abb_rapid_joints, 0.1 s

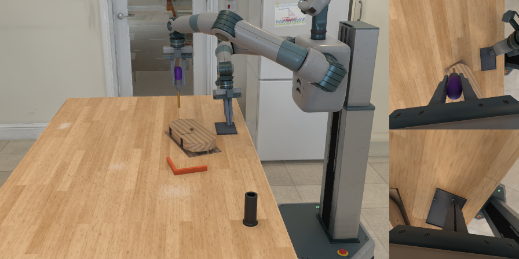R joints 86 50 -101 136 -97 69 161, 408 -154 778, -6 24 -97, -97 -25 0, 2. L joints 117 -6 -115 62 -53 81 -30, 650 -112 995, 0 1 -100, -100 0 0, 34. Torso joints 595. Base. Camera 646 1947 1562, -3 -93 -36, -100 4 -1
T_ROB_R: MoveAbsJ [86.3,49.6,-101.2,135.6,-97.3,68.5,161.5], vmax, fine, tool0;
T_ROB_R: g_MoveTo 2.2;
T_ROB_L: MoveAbsJ [117.3,-6.3,-115.1,62.4,-52.9,80.9,-30.5], vmax, fine, tool0;
T_ROB_L: g_MoveTo 34.4;
Set_torso [594.6];
Set_base [0.0,0.0,0.0];

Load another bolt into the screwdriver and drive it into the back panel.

T_ROB_R: MoveAbsJ [86.4,49.3,-101.3,135.6,-97.5,68.8,161.9], vmax, fine, tool0;
T_ROB_R: g_MoveTo 3.1;
T_ROB_L: MoveAbsJ [117.4,-6.3,-115.1,62.4,-52.8,81.0,-30.5], vmax, fine, tool0;
T_ROB_L: g_MoveTo 28.4;
Set_base [-0.2,-0.1,0.0];
